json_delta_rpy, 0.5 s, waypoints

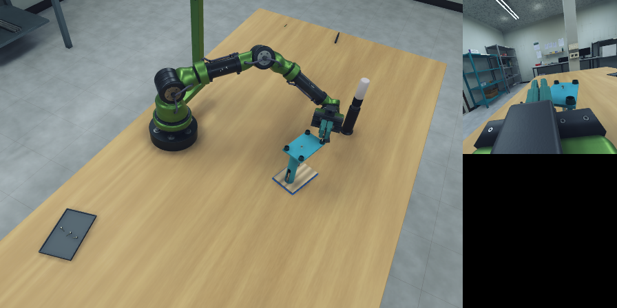R 494 106 932, 16 -95 27, -99 -17 1, 6. Camera 613 -773 1724, -30 61 -74, 87 48 4

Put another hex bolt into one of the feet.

{"arm": {"position": {"x": 1.8, "y": 0.4, "z": -2.3}, "rotation": {"roll": -2.0, "pitch": -0.4, "yaw": -0.1}, "grip": 0.00}}
